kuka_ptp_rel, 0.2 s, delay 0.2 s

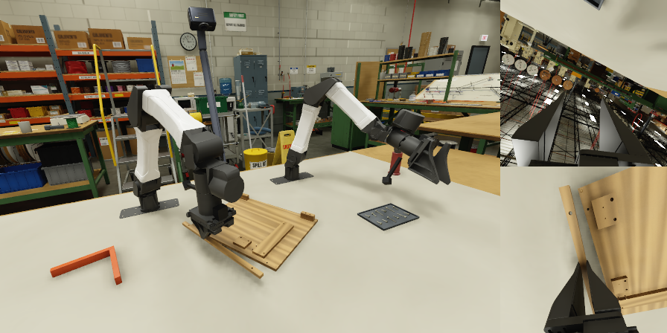R joints 25 25 93 62 90 1, 359 -157 796, 0 0 -100, -41 91 0, 10. L joints -33 16 117 -23 57 4, 530 498 881, 96 -1 -29, -6 97 -25, 62. Camera 891 -222 1161, -88 34 -33, 38 93 -5

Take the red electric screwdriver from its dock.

R: PTP_REL {A1 1.09, A2 0.05, A3 -0.05, A4 0.00, A5 0.00, A6 -0.20}
R: GRIP(5.5)
L: PTP_REL {A1 -6.16, A2 -2.61, A3 5.80, A4 -8.83, A5 -2.24, A6 2.51}
